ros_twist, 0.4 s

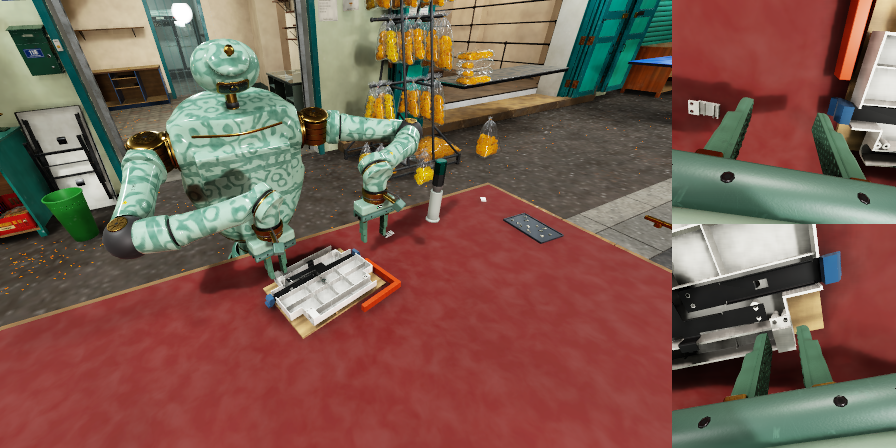R 450 -10 56, 0 0 -100, 25 -97 0, 25. L 430 293 62, 1 -1 -100, 12 -99 1, 58. Base. Camera 1075 -87 598, -77 31 -55, 40 91 -5

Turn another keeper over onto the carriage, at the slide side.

right_twist: {linear: {x: 0.003, y: 0.000, z: 0.091}, angular: {x: 0.00, y: 0.00, z: 0.00}}
right_gripper: {position: 0.025}
left_twist: {linear: {x: 0.000, y: 0.000, z: 0.000}, angular: {x: 0.00, y: 0.00, z: 0.00}}
left_gripper: {position: 0.058}
cmd_vel: {linear: {x: 0.000, y: 0.000}, angular: {z: 0.000}}
